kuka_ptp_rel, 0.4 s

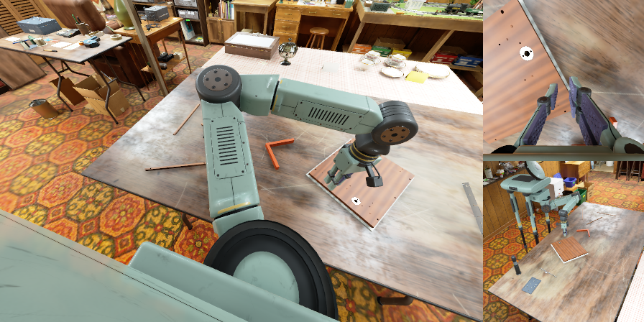R joints -36 105 85 124 75 86 63, 573 -185 836, 1 0 -100, -48 88 0, 21. Torso joints 582. Base. Head 19 53. Camera 226 24 1302, 56 19 -80, 32 -95 0

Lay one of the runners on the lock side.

PTP_REL {A1 -14.36, A2 0.31, A3 -0.86, A4 3.52, A5 -0.28, A6 -0.51, A7 -7.72}
GRIP(20.5)
